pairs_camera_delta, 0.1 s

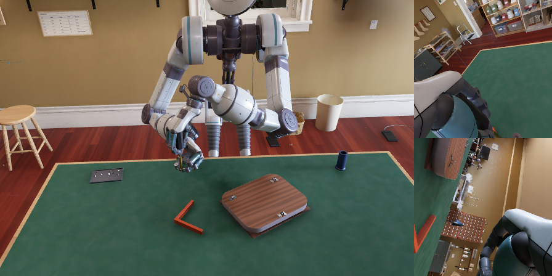R -107 132 1417, -53 61 -60, 78 7 -62, 0, tips 25 49 133, 28 65 135, 8 55 83. L -108 34 1363, 1 84 54, 62 -43 66, 22, tips 24 -37 153, 34 -79 154, 8 -80 154. Base. Camera 1795, -3 -85 -53

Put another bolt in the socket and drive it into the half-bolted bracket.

R: position x=+0 y=-1 z=+0 grip=+1 thumb thumb_x=+0 thumb_y=+4 thumb_z=-2 index index_x=+0 index_y=-1 index_z=-1 middle middle_x=+0 middle_y=-1 middle_z=+0 | L: position x=-1 y=+0 z=-1 rotation rx=+0.1 ry=+3.4 rz=+2.1 grip=-15 thumb thumb_x=+1 thumb_y=-26 thumb_z=-9 index index_x=-2 index_y=+13 index_z=-4 middle middle_x=+0 middle_y=+13 middle_z=-6 | base forward=+0 left=+0 turn_left=+0.0
